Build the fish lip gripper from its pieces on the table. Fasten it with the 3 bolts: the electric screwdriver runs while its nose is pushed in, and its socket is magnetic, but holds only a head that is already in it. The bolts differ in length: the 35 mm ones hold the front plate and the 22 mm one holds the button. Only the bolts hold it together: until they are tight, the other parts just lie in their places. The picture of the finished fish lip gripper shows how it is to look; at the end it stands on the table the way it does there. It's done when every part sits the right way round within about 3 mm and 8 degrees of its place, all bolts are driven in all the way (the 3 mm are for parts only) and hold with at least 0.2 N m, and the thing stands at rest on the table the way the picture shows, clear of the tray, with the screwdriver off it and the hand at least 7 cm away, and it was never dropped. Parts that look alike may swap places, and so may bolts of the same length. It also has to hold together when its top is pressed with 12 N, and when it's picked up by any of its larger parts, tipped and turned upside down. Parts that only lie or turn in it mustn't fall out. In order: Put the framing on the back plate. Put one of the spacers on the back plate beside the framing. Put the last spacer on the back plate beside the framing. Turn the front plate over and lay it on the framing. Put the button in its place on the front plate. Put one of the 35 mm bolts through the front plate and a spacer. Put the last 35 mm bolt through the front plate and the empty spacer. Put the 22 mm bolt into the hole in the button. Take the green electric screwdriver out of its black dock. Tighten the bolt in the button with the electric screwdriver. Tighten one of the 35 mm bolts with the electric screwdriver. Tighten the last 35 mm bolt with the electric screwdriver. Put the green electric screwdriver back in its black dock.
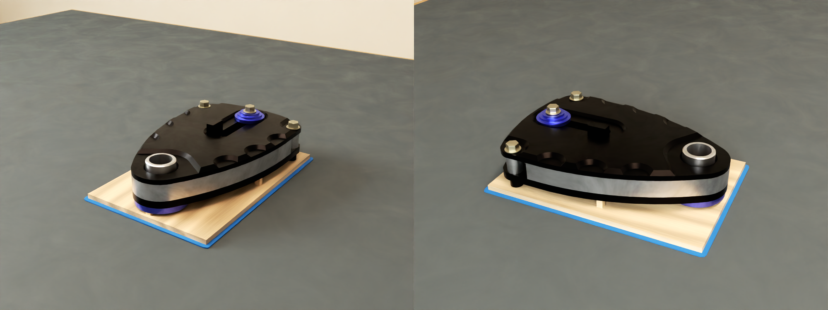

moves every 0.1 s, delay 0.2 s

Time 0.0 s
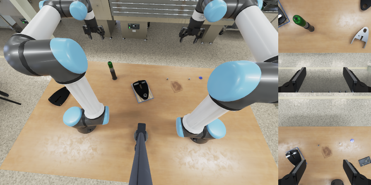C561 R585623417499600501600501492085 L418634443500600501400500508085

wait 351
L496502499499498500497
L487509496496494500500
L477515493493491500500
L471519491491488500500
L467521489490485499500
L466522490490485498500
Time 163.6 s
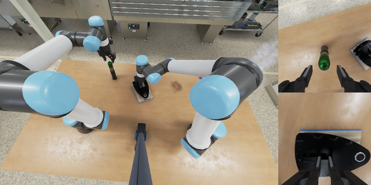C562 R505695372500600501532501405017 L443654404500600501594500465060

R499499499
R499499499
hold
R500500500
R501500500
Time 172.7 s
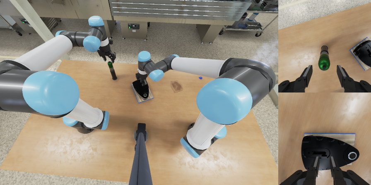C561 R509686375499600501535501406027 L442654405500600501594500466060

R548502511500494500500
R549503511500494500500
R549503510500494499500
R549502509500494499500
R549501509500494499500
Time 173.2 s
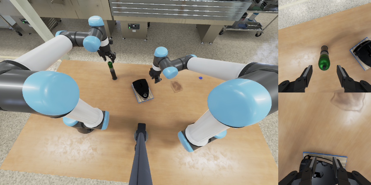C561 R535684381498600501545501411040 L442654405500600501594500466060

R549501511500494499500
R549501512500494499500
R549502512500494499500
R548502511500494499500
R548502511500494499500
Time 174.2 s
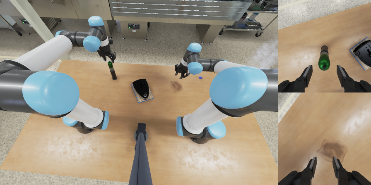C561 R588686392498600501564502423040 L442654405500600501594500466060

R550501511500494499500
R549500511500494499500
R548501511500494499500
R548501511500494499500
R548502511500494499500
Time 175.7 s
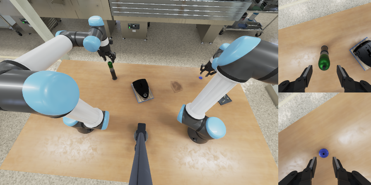C562 R652699403499600500582501442040 L443654404500600501594500465060

hold
hold
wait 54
R499504499
R498511499
R498515499
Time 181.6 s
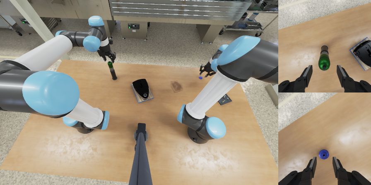C561 R650700406499600501582501443040 L442654405500600501594500466060

R499514500
R499512500
R499510500
R500507500
hold
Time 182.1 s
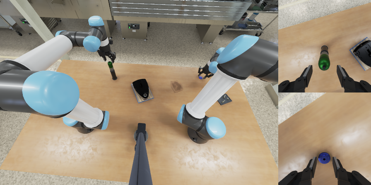C562 R651707403499600501582501442040 L443654404500600501594500465060

R500500500
hold
R500500500500500500489
hold
hold
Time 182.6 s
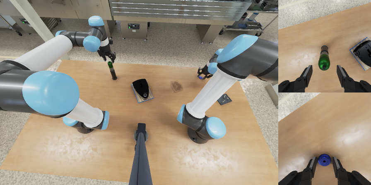C561 R649708406499600501582501443040 L442654405500600501594500466060

hold
hold
R500501500500500500496
hold
hold
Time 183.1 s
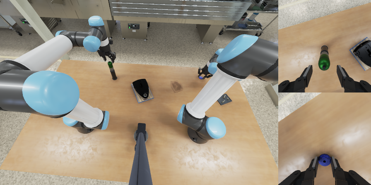C561 R650708406499600501582501443031 L442654405500600501594500466060

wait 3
R500500500
R500491500
R499480500
R494469499500499500500
R487464498
R474468497500498500500
R461477495499497500500
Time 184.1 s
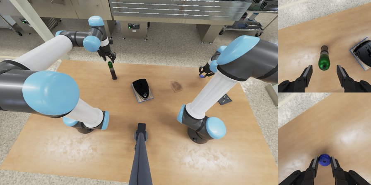C562 R649700402499600501582501443031 L442654404500600501594500465060

R454487494499496500500
R452495493500496500500
R451498493500496501500
R450498494500496501500
R451499495500496501500
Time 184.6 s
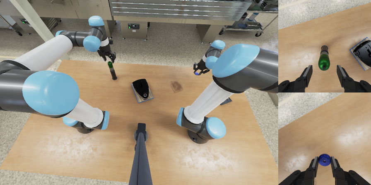C562 R628690400500600501585500447031 L443654404500600501594500465060

R452499495500495501500
R451498494500495501500
R451497494500496500500
R451498494500496500500
R452499494500496501500
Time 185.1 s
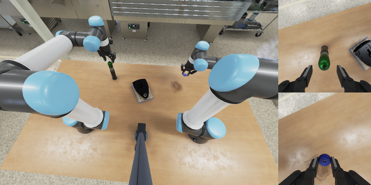C561 R600689399500600501590501456031 L442654405500600501594500466060

R452498495500496501500
R451497496500496501500
R450497495500496501500
R451498493500496501500
R451499493500496501500
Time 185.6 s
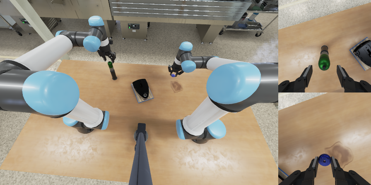C561 R573687396500600500593500463031 L442654405500600501594500466060

R451499495500496501500
R450499496500495501500
R450499495500495501500
R451498494500496501500
R452499493500496501500
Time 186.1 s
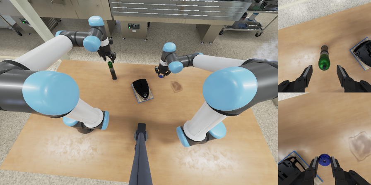C561 R545687393500600500595500470031 L442654405500600501594500466060

R452499494500496501500
R451499495500496501500
R453500495500496501500
R457502496500496501500
R467509497
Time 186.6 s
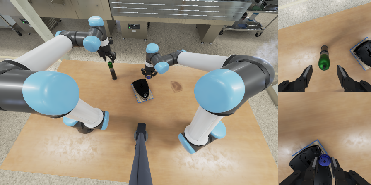C561 R518686389500600500598500478031 L442654405500600501594500466060

R479517498500499501500
R490520499500499501500
R498517501
R500510501
hold
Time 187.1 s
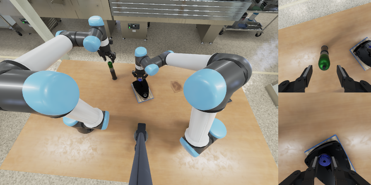C561 R502692387499600500598500482031 L442654405500600501594500466060

hold
hold
hold
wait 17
R500501499501500503500
R500502499501500504500
